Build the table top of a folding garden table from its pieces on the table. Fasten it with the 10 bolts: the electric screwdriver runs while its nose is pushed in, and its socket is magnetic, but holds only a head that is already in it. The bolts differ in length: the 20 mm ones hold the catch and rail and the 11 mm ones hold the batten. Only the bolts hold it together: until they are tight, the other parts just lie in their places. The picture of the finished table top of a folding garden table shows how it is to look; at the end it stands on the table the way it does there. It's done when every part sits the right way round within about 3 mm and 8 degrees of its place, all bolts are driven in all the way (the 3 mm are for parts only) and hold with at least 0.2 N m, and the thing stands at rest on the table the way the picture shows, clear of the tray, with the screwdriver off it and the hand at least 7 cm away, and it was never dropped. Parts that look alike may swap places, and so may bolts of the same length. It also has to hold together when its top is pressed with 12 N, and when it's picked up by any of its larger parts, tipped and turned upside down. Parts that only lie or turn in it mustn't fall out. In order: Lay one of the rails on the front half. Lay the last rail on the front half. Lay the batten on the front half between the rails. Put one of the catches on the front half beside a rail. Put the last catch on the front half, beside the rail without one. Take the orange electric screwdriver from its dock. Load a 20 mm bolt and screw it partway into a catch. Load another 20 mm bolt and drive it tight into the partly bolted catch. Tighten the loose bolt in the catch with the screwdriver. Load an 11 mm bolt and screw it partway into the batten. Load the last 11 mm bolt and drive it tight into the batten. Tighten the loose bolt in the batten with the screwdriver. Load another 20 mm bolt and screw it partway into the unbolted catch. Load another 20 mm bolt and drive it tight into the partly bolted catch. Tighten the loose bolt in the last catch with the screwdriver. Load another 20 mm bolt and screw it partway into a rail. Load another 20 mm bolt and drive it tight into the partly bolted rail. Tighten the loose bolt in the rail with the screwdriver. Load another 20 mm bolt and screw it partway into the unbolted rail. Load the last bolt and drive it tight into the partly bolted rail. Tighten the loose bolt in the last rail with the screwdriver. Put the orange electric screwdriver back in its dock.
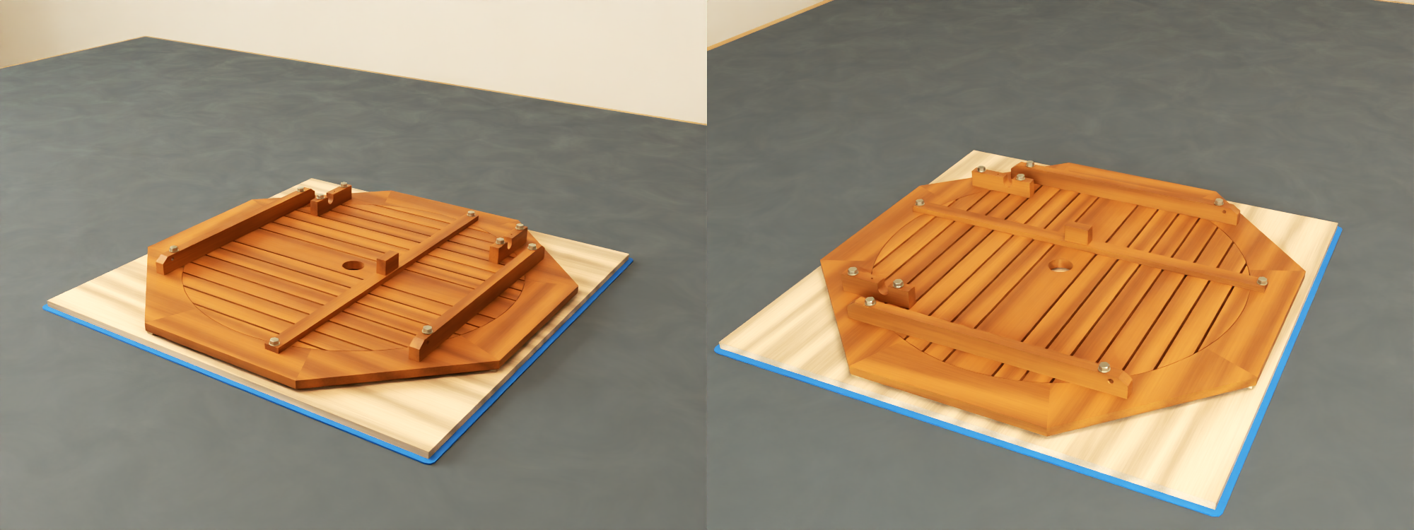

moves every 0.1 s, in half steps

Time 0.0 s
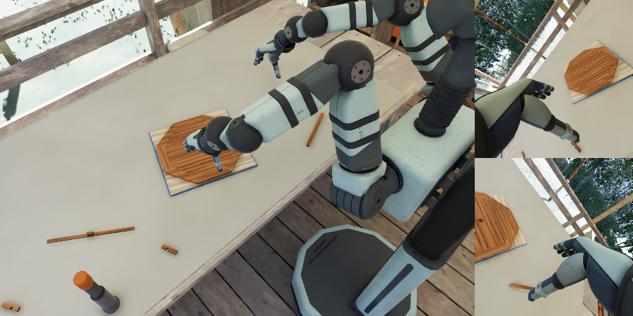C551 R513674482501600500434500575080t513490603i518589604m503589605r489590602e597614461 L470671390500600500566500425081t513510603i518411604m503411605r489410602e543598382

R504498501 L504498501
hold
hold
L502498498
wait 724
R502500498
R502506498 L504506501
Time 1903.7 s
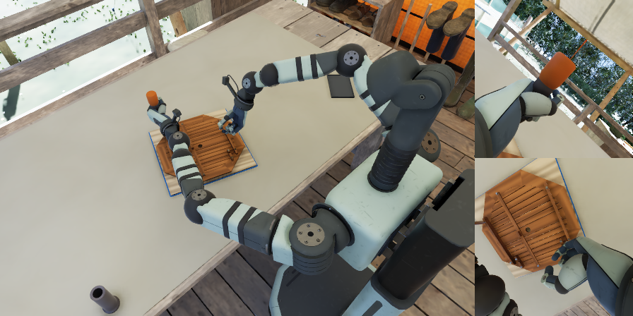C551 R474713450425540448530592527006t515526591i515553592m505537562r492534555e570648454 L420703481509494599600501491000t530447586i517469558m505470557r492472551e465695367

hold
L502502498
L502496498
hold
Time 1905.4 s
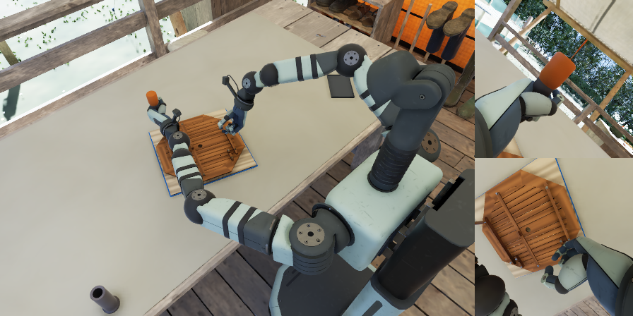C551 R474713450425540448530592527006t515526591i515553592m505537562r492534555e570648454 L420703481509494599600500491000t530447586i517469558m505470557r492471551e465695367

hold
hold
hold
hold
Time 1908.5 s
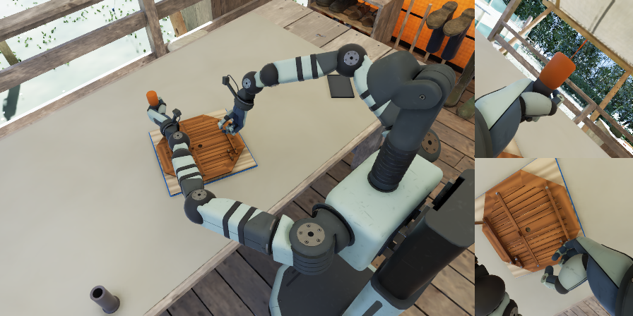C551 R474713450425540448530592527006t515526591i515553592m505537562r492534555e570648454 L421703481509495599600501491000t530447586i517469558m504470557r492472551e465695367

L504500499
L506498499r500490494
hold
hold
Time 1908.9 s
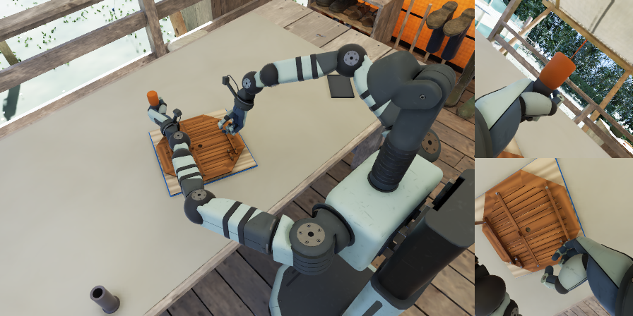C551 R474713450425540448530592527006t515526591i515553592m505537562r492534555e570648454 L421703481509495599600501491000t530447586i517469558m504470557r492471552e465695367

Lm501491491
hold
Lr499491493
L502496498
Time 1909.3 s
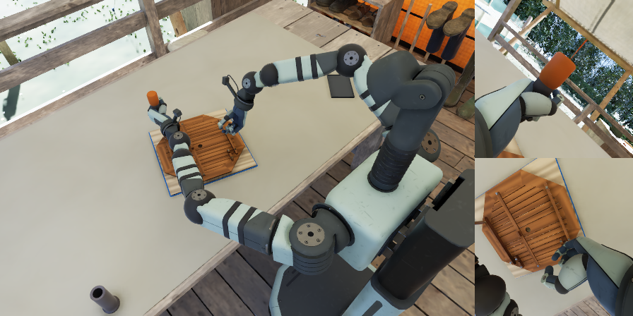C551 R474713450425540448530592527006t515526591i515553592m505537562r492534555e570648454 L421703481509495599600501491000t530447586i517469558m505470557r492471552e465695367

hold
L502496498
hold
hold
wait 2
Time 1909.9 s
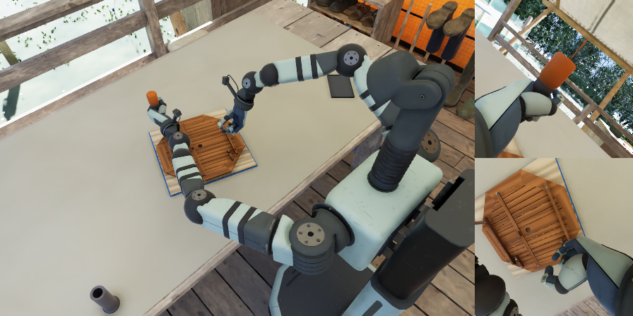C551 R474713450425540448530592527006t515526591i515553592m505537562r492534555e570648454 L421703481509495599600500491000t530447586i517469558m505470557r492471551e465695367

Le504464517
Li501492489
hold
hold
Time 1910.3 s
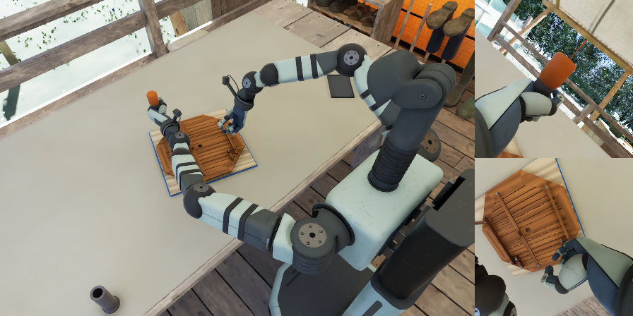C551 R474713450425540448530592526006t515526591i515553592m505537562r492534555e570648454 L421703481509495599600501491000t530447586i517469558m505470557r492472551e465690368

Lm499491491
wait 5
Lm501491491
hold
hold
hold
hold
Lr499491494
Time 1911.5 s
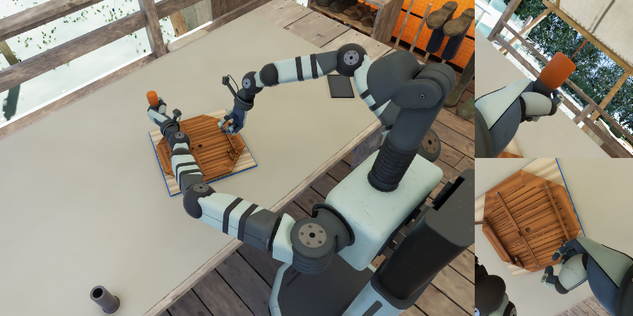C551 R474713450425540448530592527006t515526591i515553592m505537562r492534555e570648454 L421703481509495599600500491000t530447586i517469558m505470557r492472551e465690368

hold
hold
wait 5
Lm499490492
hold
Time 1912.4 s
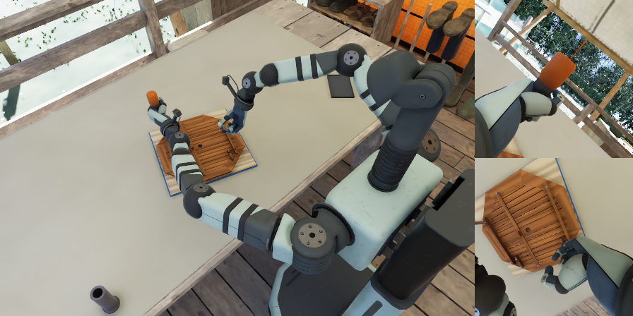C551 R474713450425540448530592527006t515526591i515553592m505537562r492534555e570648454 L421703481509495599600500491000t530447586i517469558m505470557r492472551e465690368

hold
hold
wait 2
Lm501491491
Lr499491493
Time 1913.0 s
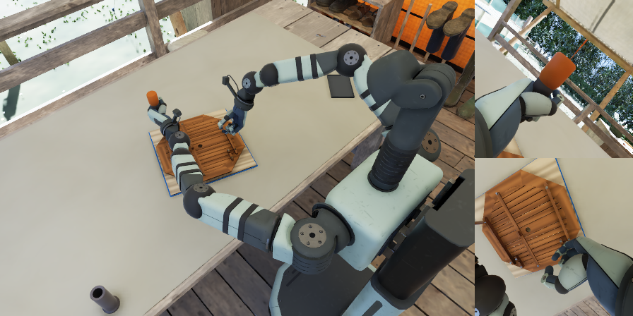C551 R474713450425540448530592527006t515526591i515553592m505537562r492534555e570648454 L421703481509495599600500491000t530447586i517469558m505470557r492471551e465690368

hold
hold
L504500499
L504504499
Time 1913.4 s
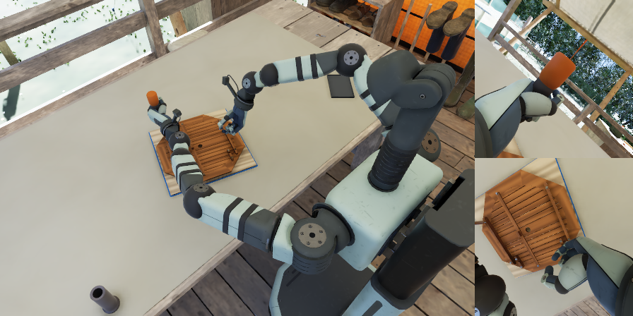C551 R474713450425540448530592527006t515526591i515553592m505537562r492534555e570648454 L421703481509494599600501491000t530447586i517469558m505470557r492472551e465690368

L504508499502500502500
L502510498
L502510500
L502510500
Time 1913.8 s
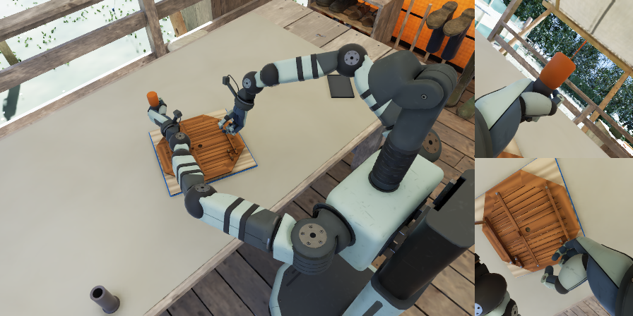C551 R474713450424540448530592527006t515526591i515553592m505537562r492534555e570648454 L421704481509494599600501491000t530447586i517469558m505470557r492472551e466691369

L502510498502502498500
Lr500490494
L504510499
hold
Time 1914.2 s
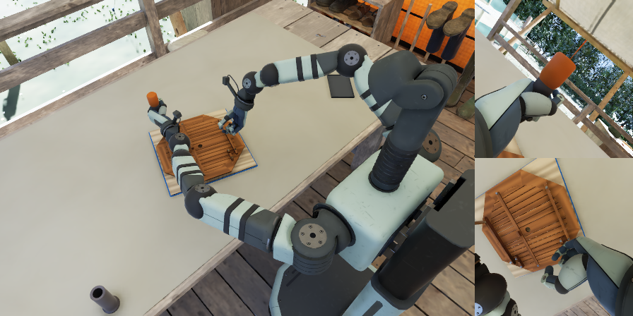C551 R474713450425540448530592527006t515526591i515553592m505537562r492534555e570648454 L421704481510493599600501490000t530447586i517469558m505470557r493472551e466692369

L504510501
Lm499490491
hold
hold
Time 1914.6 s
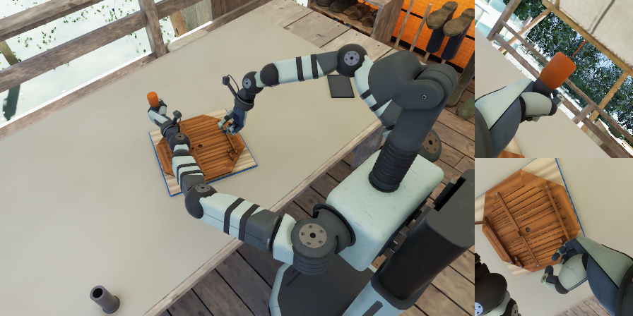C551 R474713450424540448530592527006t515526591i515553592m505537562r492534555e570648454 L421704481510494599600501490000t530447586i517469558m504470557r493472551e466692369

L502510500
hold
Lr499490494
L502510498502500500500
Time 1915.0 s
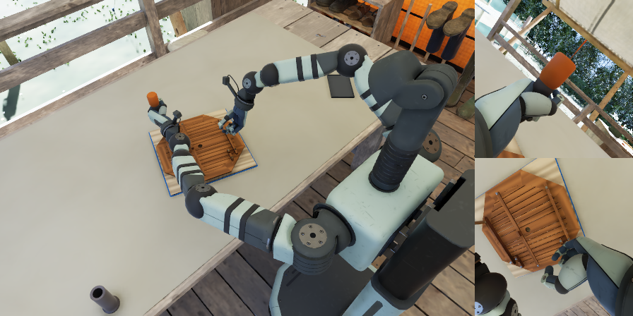C551 R474713450424540448530592527006t515526591i515553592m505537562r492534555e570648454 L421704481510494599600501490000t530447586i517469558m504470557r492472551e466692369

hold
hold
Lm500490492r498491494e508484517
hold
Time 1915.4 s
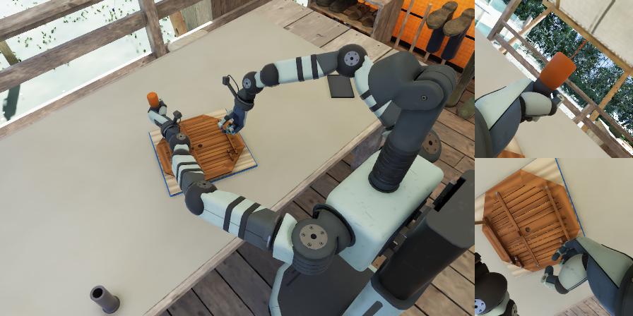C551 R474713450424540448530592527006t515526591i515553592m505537562r492534555e570649454 L421704481510494599600501491000t530447586i517469558m504470557r492472551e466689370

hold
hold
hold
hold
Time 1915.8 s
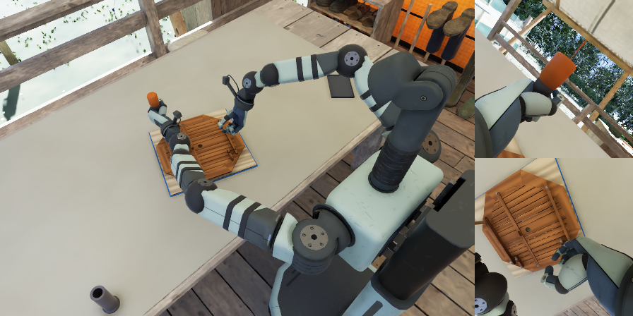C551 R474713450424540448530592527006t515526591i515553592m505537562r492534555e570649454 L421704481510494599600501491000t530447586i517469558m504470557r491472551e466688370

Lm501491491r500490494
hold
hold
hold
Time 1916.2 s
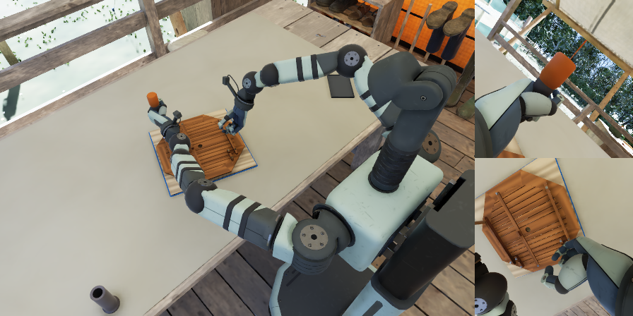C551 R474713450424540448530592527006t515526591i515553592m505537562r492534555e570649454 L421705481510494599600501491000t530447586i517469558m505470557r492472551e466688370

L504510499
hold
hold
L502510500m499491491
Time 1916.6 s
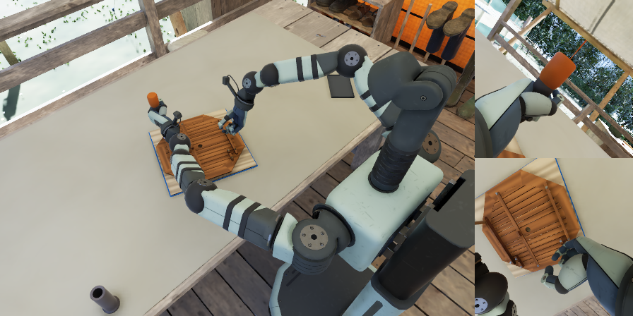C551 R474713450424540448530592527006t515526591i515553592m505537562r492534555e570649454 L421705481510494599600501491000t530447586i517469558m505470557r492472551e466688370

L502512500
hold
hold
hold
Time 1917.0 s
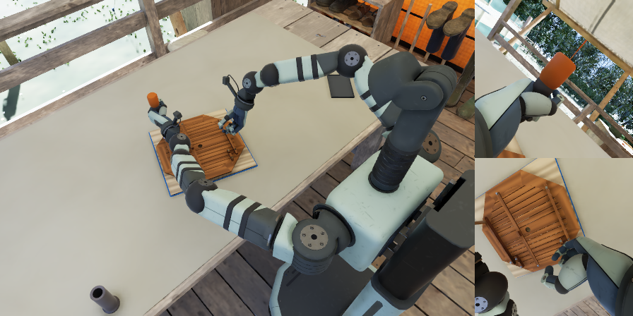C551 R474713450424540448530592527006t515526591i515553592m505537562r492534555e570649454 L421705481509494599600501491000t530447586i517469558m504470557r492472551e467689371

hold
L504510499
hold
hold
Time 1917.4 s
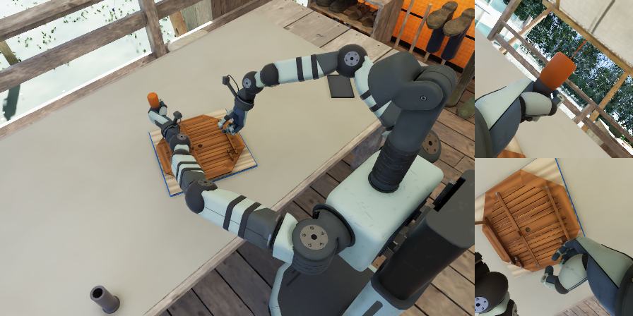C551 R474713450424540448530592527006t515526591i515553592m505537562r492534555e570649454 L421705481510494599600501491000t530447586i517469558m504470557r492471551e467688371

L502512500
hold
Lr498491494
hold
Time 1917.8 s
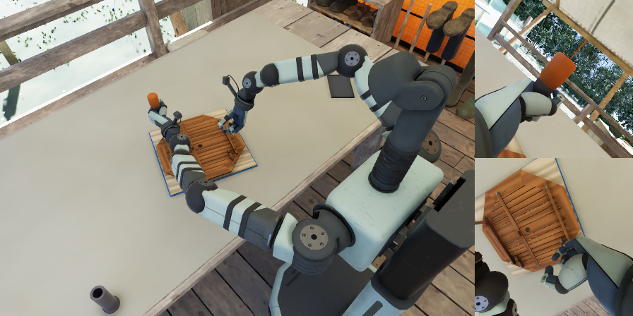C551 R474713450424540448530592527006t515526591i515553592m505537562r492534555e570649454 L421705481509494599600501491000t530447586i517469558m504470557r492472551e467689371

Lm500490491
hold
hold
Lr500490494
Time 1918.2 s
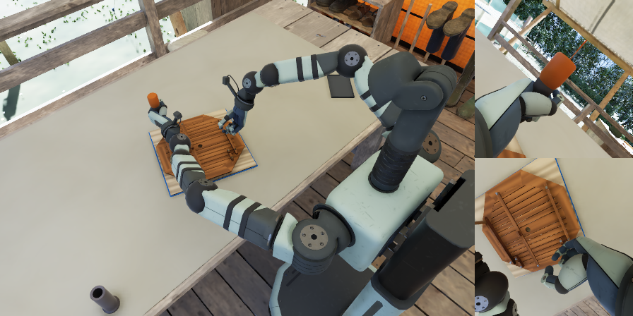C551 R474713450424540448530592527006t515526591i515553592m505537562r492534555e570649454 L421705481509494599600501491000t530447586i517469558m504470557r491472551e467689371

L502512498
hold
L504510499
Lm501490492
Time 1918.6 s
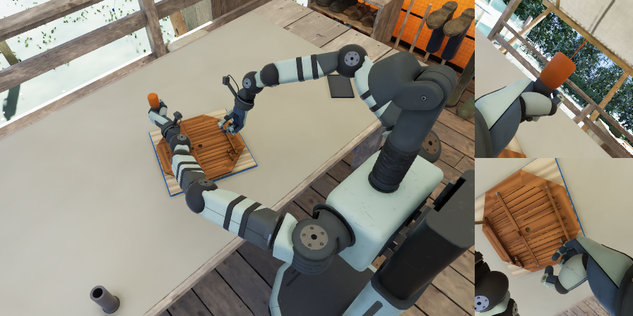C551 R474713450424540448530592527006t515526591i515553592m505537562r492534555e570649454 L421705481509494599600501491000t530447586i517469558m504470557r492471551e467689371

L502510498
hold
hold
hold
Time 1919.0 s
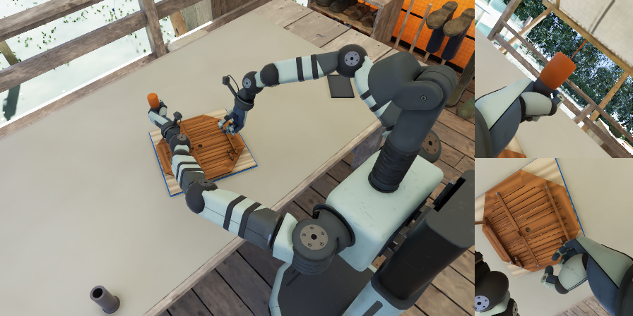C551 R474713450424540448530592527006t515526591i515553592m505537562r492534555e570649454 L421706481509494599600501491000t530447586i517469558m505470557r492471551e467689371

L504512501m499491491
Li500493489
hold
L502510498
